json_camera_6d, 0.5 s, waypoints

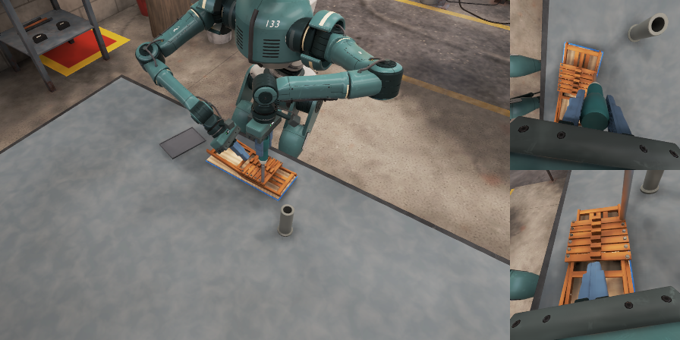R -34 -47 1215, 67 67 32, -41 69 -60, 0. L 26 -66 1031, 1 65 76, -56 64 -53, 34. Base. Camera 1704, 0 -65 -76
{"right": {"position": [-0.034, -0.047, 1.215], "rotation": [0.621, -0.267, -0.737, -0.409, 0.692, -0.595], "gripper": 0.000}, "left": {"position": [0.026, -0.066, 1.031], "rotation": [0.829, 0.423, -0.366, -0.559, 0.635, -0.533], "gripper": 0.034}, "base": [0.000, 0.000, 0.000]}

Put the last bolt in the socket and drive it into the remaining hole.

{"right": {"position": [-0.035, -0.045, 1.218], "rotation": [0.624, -0.261, -0.737, -0.408, 0.695, -0.592], "gripper": 0.000}, "left": {"position": [0.026, -0.061, 1.035], "rotation": [0.828, 0.427, -0.363, -0.561, 0.635, -0.532], "gripper": 0.000}, "base": [0.000, 0.000, 0.000]}
